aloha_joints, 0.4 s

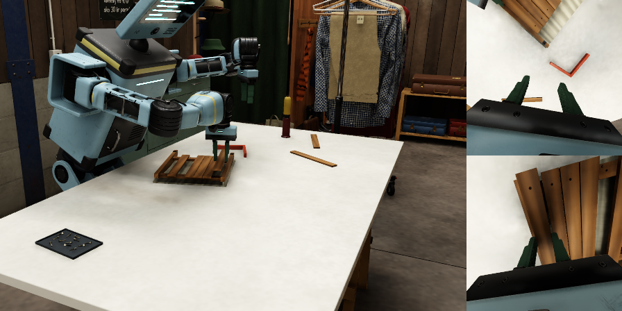R joints 106 5 -87 93 -103 92 159, 434 55 833, 0 0 -100, -95 -32 0, 30. L joints 122 60 -72 117 101 -107 104, 434 289 1019, 0 0 -100, -71 71 0, 57. Torso joints 379. Base. Camera 1149 -1393 1328, -40 87 -29, 91 42 2
[2.134, 1.044, -1.264, 2.046, 1.766, -1.872, 1.822, 0.52, 1.848, 0.086, -1.524, 1.631, -1.793, 1.610, 2.780, 0.27, 0.379, 0.000, 0.000, 0.000]

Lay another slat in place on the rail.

[2.134, 1.044, -1.264, 2.046, 1.766, -1.872, 1.821, 0.52, 1.811, 0.089, -1.555, 1.621, -1.833, 1.574, 2.774, 0.21, 0.379, 0.000, 0.000, 0.000]
